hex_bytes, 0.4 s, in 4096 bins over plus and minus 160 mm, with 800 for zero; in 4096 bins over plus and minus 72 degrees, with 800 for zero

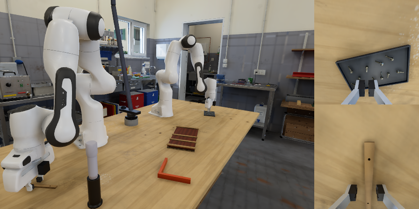R -435 445 584, 0 100 0, 6 0 100, 34. L 475 421 1589, 0 100 0, 48 0 88, 6. Camera 464, 1 23 97, 100 -2 0

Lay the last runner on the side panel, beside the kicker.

80881E834800800800A0F800800800800800800E64
